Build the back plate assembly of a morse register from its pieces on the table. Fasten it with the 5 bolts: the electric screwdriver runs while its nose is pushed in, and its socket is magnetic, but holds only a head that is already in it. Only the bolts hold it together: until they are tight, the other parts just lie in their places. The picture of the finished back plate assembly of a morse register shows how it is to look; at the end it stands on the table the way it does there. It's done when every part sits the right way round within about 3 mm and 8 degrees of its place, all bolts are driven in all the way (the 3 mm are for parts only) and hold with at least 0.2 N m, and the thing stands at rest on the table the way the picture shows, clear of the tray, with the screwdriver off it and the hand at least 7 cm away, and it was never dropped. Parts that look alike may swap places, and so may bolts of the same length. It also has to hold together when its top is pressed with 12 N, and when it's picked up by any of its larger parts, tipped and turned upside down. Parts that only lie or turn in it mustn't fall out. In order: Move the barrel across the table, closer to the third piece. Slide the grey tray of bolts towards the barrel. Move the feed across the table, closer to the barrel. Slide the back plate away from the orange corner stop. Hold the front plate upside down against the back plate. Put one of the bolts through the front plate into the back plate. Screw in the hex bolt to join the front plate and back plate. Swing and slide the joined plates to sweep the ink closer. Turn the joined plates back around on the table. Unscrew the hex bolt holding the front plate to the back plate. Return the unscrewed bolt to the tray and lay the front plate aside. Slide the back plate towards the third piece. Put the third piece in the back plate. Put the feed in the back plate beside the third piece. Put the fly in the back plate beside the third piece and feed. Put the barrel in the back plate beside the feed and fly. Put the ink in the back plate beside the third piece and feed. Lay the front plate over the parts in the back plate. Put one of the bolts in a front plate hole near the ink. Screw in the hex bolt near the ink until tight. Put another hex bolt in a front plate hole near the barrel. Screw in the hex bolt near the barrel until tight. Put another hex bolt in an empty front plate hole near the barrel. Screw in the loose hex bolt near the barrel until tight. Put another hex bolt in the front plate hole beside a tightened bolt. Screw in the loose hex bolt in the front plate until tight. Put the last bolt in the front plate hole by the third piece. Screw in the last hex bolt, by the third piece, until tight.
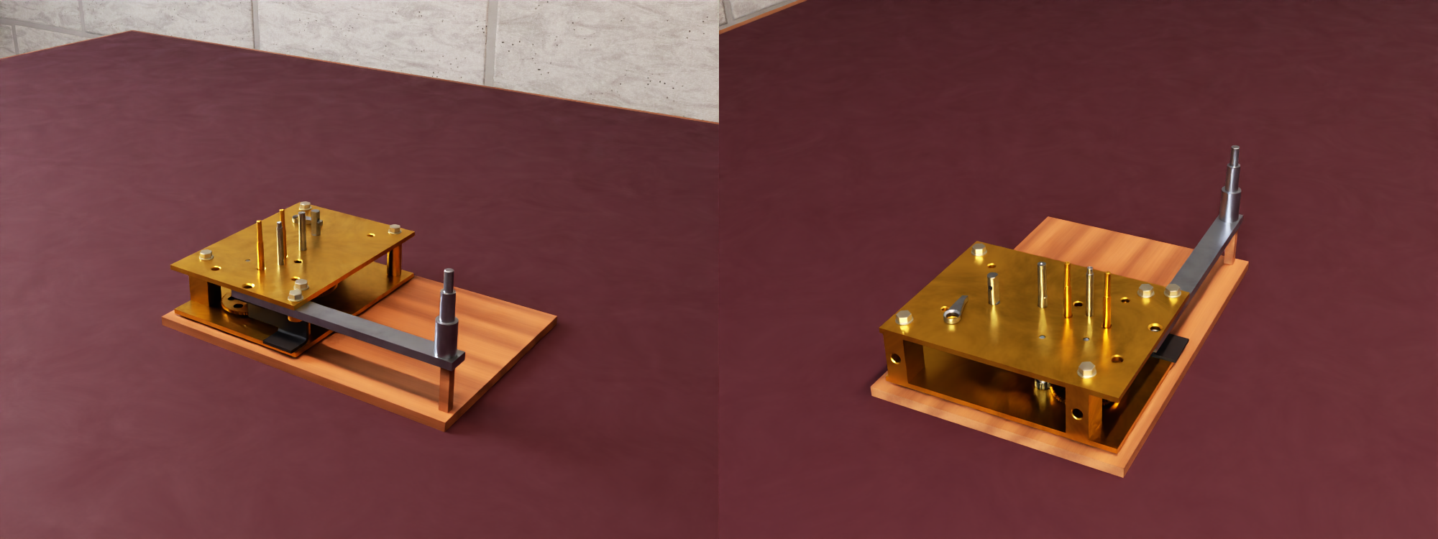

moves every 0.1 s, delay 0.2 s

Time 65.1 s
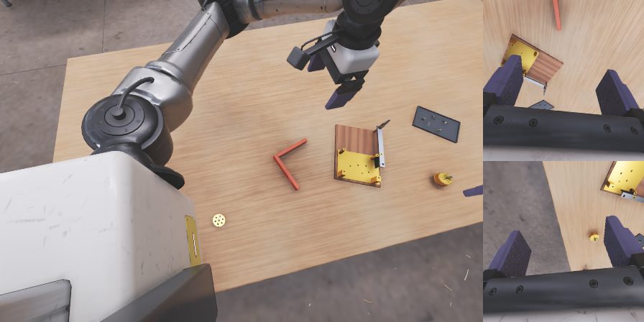C568 R598575254500600501477499597094e576563183 L543578324500600501477499597094e488568374 E577569

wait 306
E498499
E483493
E455481
E421467
E390454
E369445
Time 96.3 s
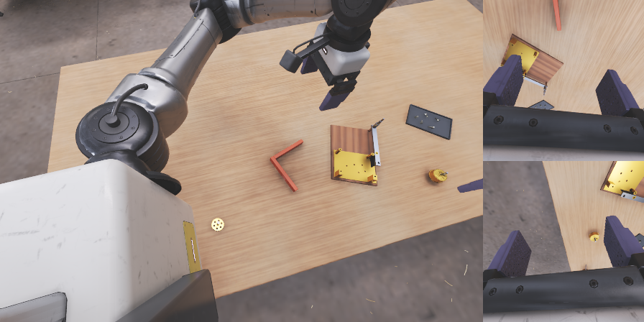C567 R597576260500600501471499596094e579563188 L537579326500600501471499596094e479568372 E573567

E361442
E367445
E388454
E421467
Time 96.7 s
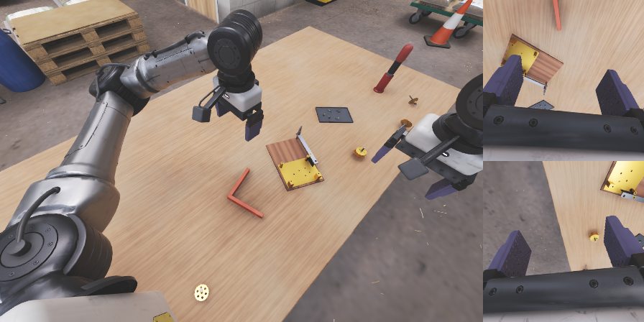C555 R572579301499600501428499570094e592567229 L488582329499600500428499569094e415572342 E544555

hold
hold
hold
hold
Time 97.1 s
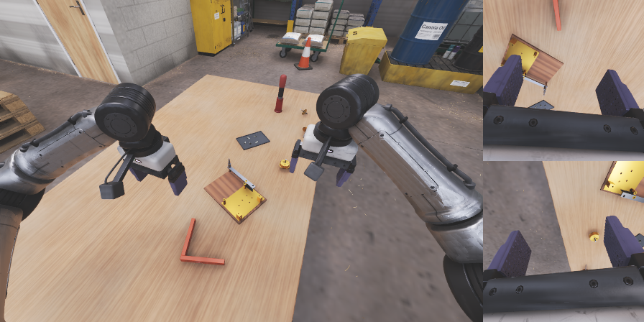C545 R539583321499600500407499536094e585570263 L451586315499600500407499536094e379575298 E521546

hold
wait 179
R501500499 L500501500
R505503495e509498495 L503506500e500498500
R510507489e519496490 L507512501e500495500
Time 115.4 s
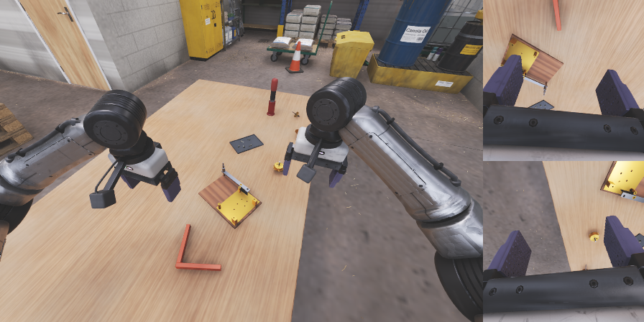C545 R537583322499600500406499534094e585571264 L449586314499600500406499534094e377575295 E520545

R518511481e530493482 L512519502e501494501
R524515475e539488475 L517525503e504493503
R530520470e543486468 L520532503e508498505
R532520466e543484464 L522534504
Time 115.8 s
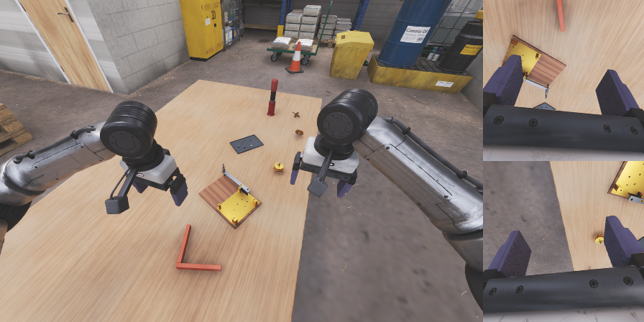C545 R543587316499600501406499534094e592569260 L452592315499600500406499534094e377574295 E520545

R532523465e539495463 L520534504
R532521466 L517529504e512512507
R532520466 L513521503
R532519465 L509514503
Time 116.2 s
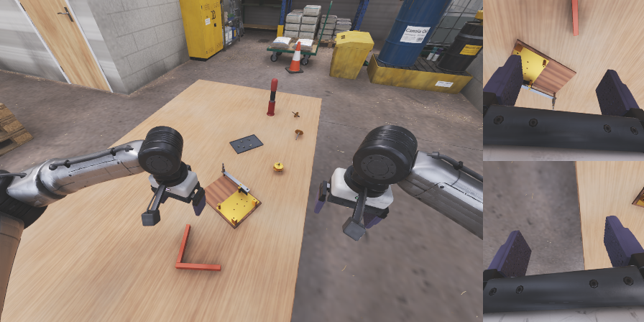C545 R556595302499600501406499534094e610564246 L461606316499600500406499534094e382576299 E520545

R532521465 L505509501
R532521464
R530520467
R526517472
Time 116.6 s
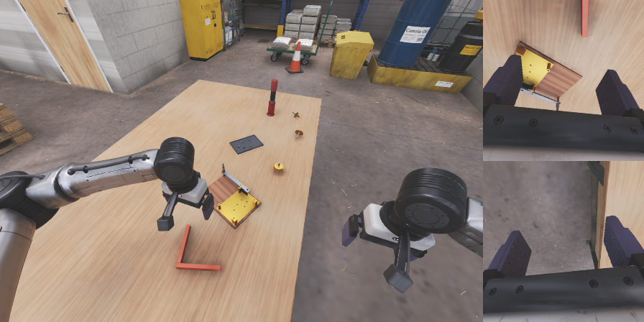C545 R570605287499600501406499534094e623570229 L464613317499600500406499534094e385579300 E520545

R520512479
R515508486
R508505493
hold
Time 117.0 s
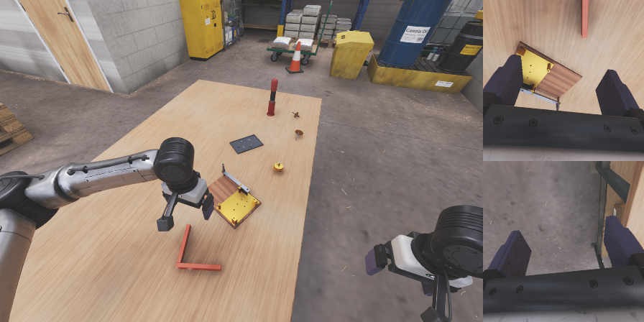C545 R580611276499600501406499534094e631573214 L464612317499600500406499534094e385579300 E520545

hold
hold
hold
L500500500
hold
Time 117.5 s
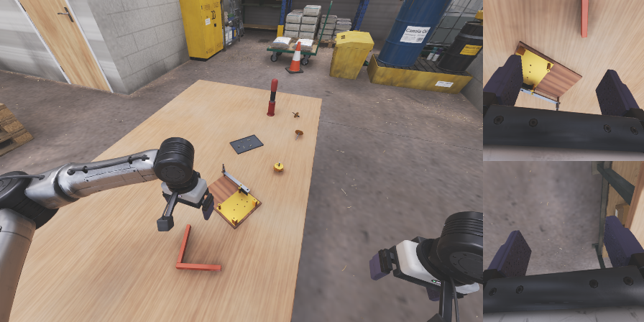C545 R581612275499600501406499534094e632574211 L464612317499600500406499534094e385579300 E520545

R500498500 L500498500
R500492500e500491500 L500492500e500492500
R500484500e500483500 L500484500e500483500
R500478501e500476500 L500477501e500476500
R500474501e500473500 L500473501e500473500
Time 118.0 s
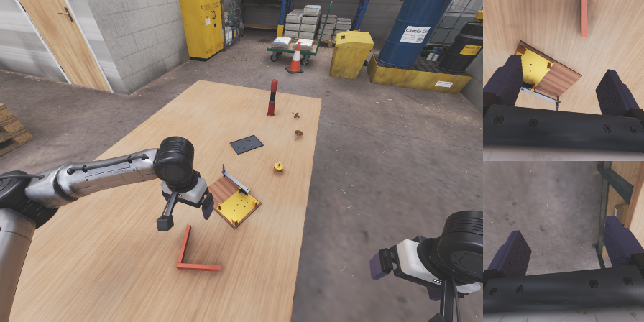C545 R581612275499600500406499534094e632575211 L464612317499600500406499534094e385580300 E520545

R500469500e500469500 L500470500e500469500
R500468500e500468500 L500469500e500468500
R500469500e500468500 L500469500e500468499
R500472500e500471500 L500471500e500471499
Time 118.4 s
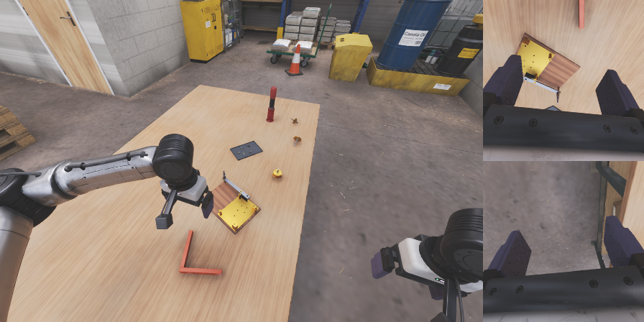C545 R581610275499600501406499534094e632573211 L464610317499600500406499534094e385579301 E520545

R500476500e500476500 L500476500e500476499
R500483500 L500483500
R500491500e500491500 L500491500e500491499
hold
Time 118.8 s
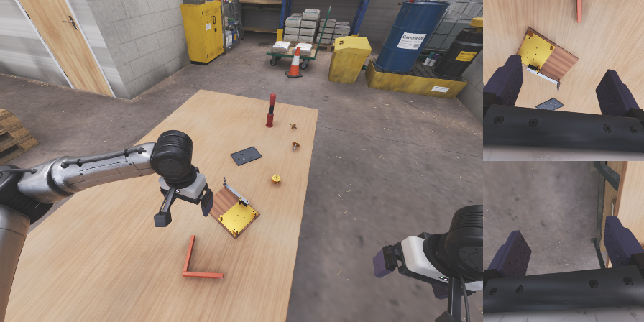C545 R581608275499600501406499534094e632571211 L464608317499600500406499534094e385576301 E520545

hold
hold
hold
hold
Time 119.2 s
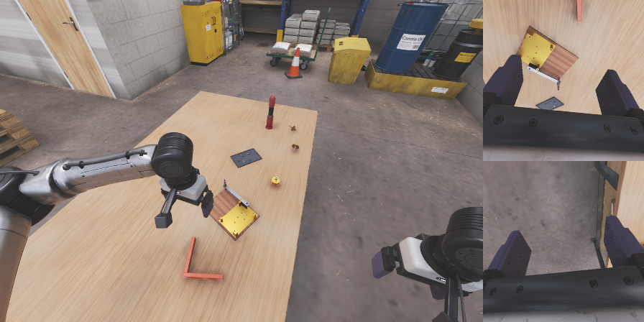C545 R581609275499600500406499534094e632571211 L464609317499600500406499534094e385576301 E520545

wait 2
B500495500
B500483500
B500468500
R505499498 B500454500
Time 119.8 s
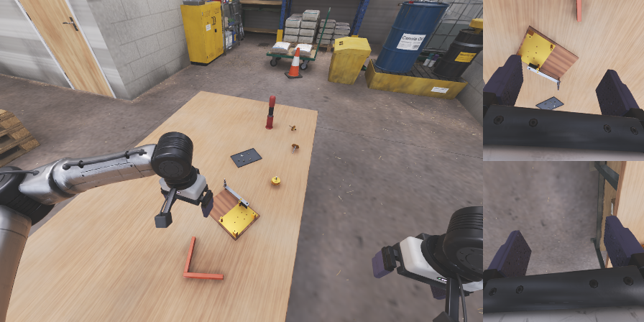C545 R581609275499600501406499534094e632571211 L464609317499600500406499534094e385576300 E520545

B500445500
B499443500
B499448500
B500457500
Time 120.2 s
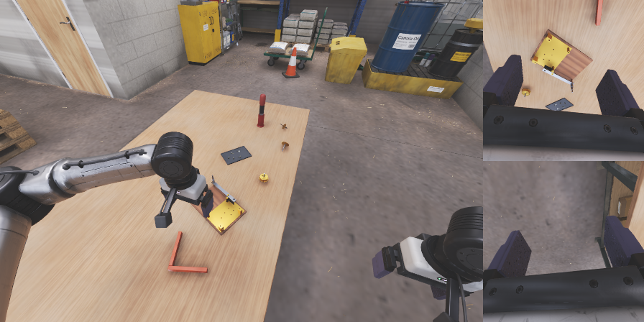C545 R581609275499600500406499534094e632571211 L464609317499600500406500534094e385576301 E520545

B500471501
B500487501
B500498504
B500502511
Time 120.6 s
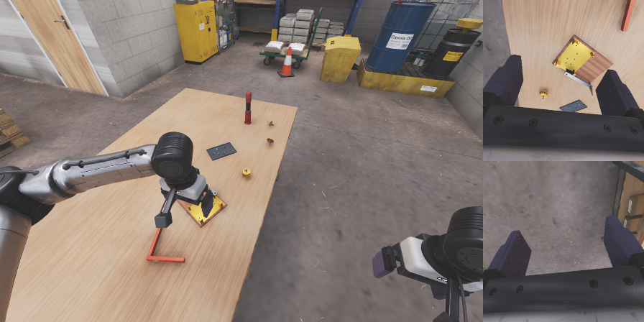C545 R582609275500600500406499534094e631571211 L465609317500600500406500534094e384576301 E520545

B500502520
B500500529
B500499538
B500499546
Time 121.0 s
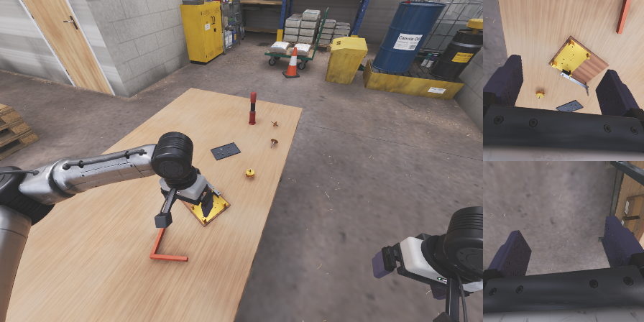C545 R581609275499600501406499534094e632571211 L464609317499600500406499534094e385576301 E520545

B500500554
B500500560
B500500566
B500500571
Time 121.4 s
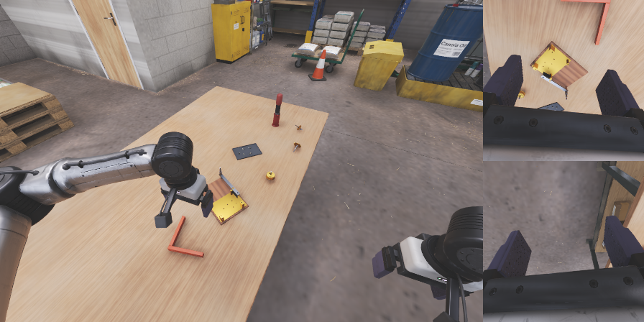C545 R581609275499600500406499534094e632571211 L464609317499600500406499534094e385576301 E520545

B500500576
B500500579
B500500581
B500500583
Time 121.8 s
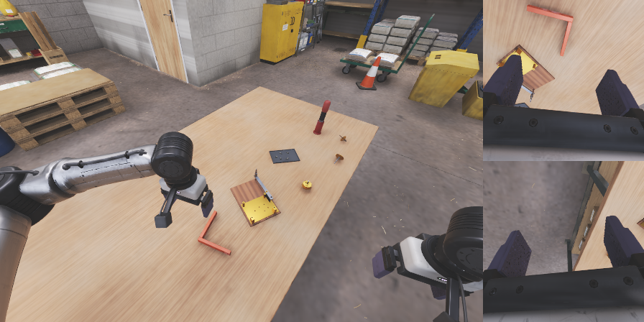C545 R581609275499600500406499534094e632571211 L464609317499600500406499534094e385576301 E520545

B500500583
B500500583
B500500581
B500500579
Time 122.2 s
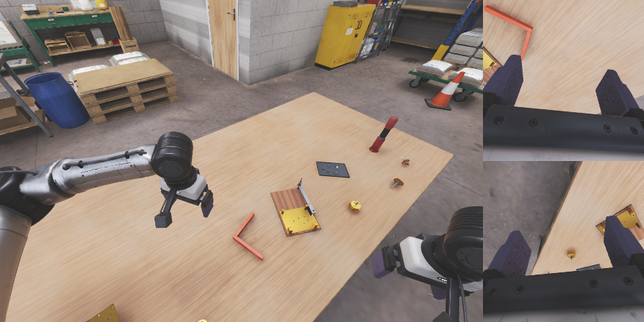C545 R581609275499600500406499534094e632571211 L464609317499600500406499534094e385576300 E520545

B500500575
B500500570
B500500565
B500500559
